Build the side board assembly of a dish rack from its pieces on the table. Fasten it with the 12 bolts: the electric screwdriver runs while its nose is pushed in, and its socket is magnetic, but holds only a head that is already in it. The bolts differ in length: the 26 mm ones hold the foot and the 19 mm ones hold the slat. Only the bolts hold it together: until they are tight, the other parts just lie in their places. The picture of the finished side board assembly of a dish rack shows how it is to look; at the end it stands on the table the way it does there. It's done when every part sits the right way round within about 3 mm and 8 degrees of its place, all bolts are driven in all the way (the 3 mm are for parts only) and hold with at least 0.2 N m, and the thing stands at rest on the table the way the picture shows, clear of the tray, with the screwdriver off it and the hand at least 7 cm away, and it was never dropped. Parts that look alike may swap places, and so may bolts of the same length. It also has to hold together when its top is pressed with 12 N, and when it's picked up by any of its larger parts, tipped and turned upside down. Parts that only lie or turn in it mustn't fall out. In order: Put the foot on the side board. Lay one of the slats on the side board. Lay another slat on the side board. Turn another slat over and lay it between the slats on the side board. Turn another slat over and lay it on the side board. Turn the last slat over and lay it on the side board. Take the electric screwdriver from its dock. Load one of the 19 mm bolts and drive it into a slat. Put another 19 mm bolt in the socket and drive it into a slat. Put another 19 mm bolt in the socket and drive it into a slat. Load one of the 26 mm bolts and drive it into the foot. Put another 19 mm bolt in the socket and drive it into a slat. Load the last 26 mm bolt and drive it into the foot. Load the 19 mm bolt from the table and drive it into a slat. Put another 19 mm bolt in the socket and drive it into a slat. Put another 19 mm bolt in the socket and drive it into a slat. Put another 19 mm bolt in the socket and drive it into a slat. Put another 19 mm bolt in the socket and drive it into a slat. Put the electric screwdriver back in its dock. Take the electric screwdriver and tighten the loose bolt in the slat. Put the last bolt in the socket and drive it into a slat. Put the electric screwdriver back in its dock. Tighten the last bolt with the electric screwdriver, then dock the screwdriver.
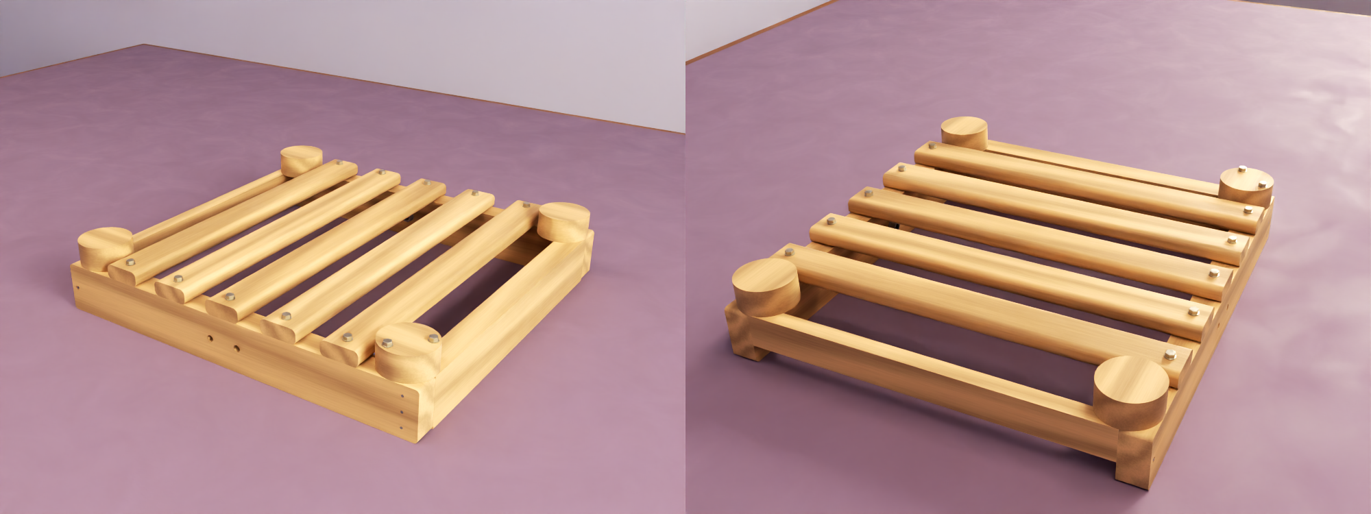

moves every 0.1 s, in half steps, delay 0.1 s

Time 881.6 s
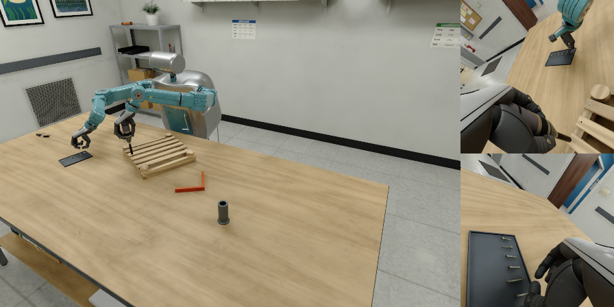C530 R287686598493599484400494501000t518536606i518558608m506544574e300636677 L372648561509600499596491525025t520473623i523432624m506433624e458615586

L498502499
L497502501
L499502502
hold
hold
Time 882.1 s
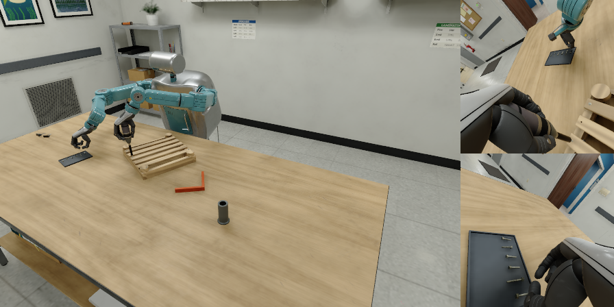C530 R287686598493599484400494501000t518536606i518558608m506544574e300636677 L372650560510600499596491525025t520473623i523433624m506433624e457616586

L500498500
hold
hold
hold
hold
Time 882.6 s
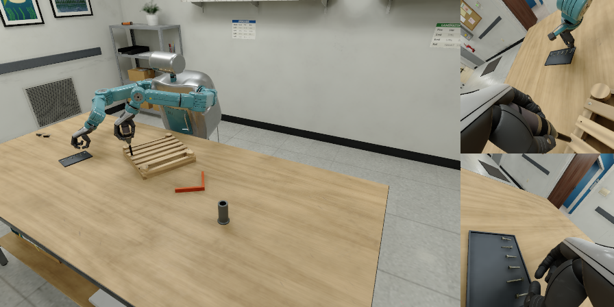C530 R287686598493599484400494501000t518536606i518558608m506544574e300636677 L372650560510600499596491525025t520473623i523433624m506433624e457616586

hold
L500502500
L499508502
L502508501
L503504502
L502502504
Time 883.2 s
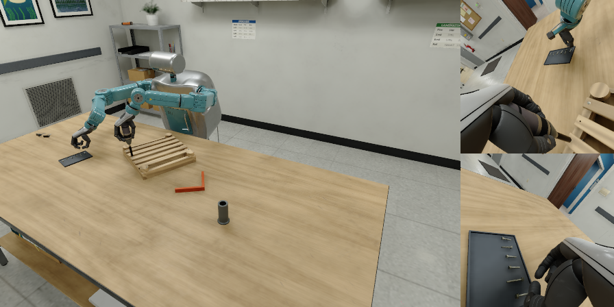C530 R287686598493599484400494501000t518536606i518558608m506543574e300636677 L372651561510600499596491525025t520473623i523433624m506433624e458616586

L496502502t501469488
L497500501
L501500498
hold
L501500503
